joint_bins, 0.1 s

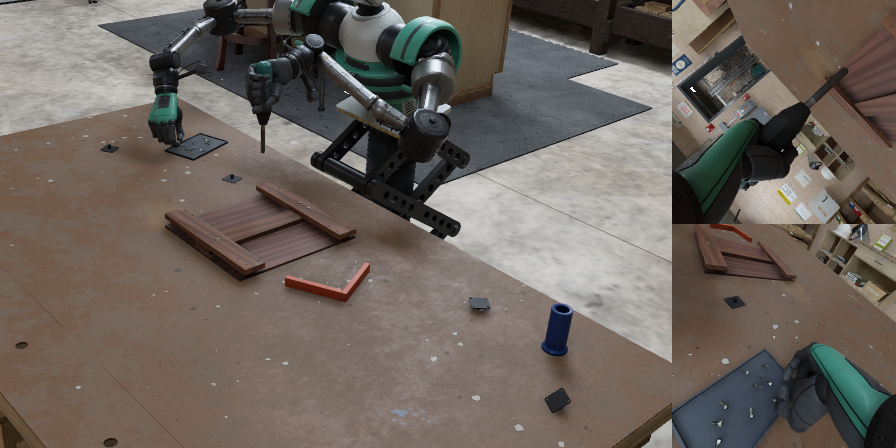R joints 94 62 -88 96 103 -51 -11, 564 -200 775, -19 14 -97, 75 66 -5, 0, tips 17 37 106, 19 58 108, 6 44 74, -10 41 66, -22 39 59. L joints 77 43 -52 127 9 -92 -34, 601 196 1022, 68 72 -13, -68 69 26, 0, tips 37 -66 101, 20 -35 73, 5 -33 72, -9 -28 69, -21 -27 68. Torso joints 139. Base. Camera 1719 1680 1714, -60 -65 -47, -75 65 5

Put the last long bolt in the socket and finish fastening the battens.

128 128 128 129 127 129 129 0 128 128 128 128 128 128 128 128 128 128 128 128 128 128 128 128 128 128 128 128 128 128 0 128 128 128 128 128 128 128 128 128 128 128 128 128 128 128 128 128 128 128
